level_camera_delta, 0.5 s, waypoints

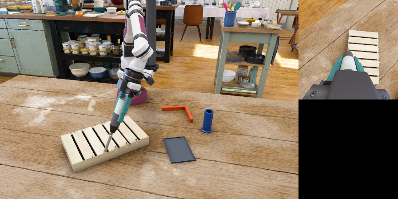R -112 438 695, -37 90 -22, -51 0 86, 35. Camera 1376, 0 47 88, 100 0 0

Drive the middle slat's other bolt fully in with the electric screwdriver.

R493475498511500482466
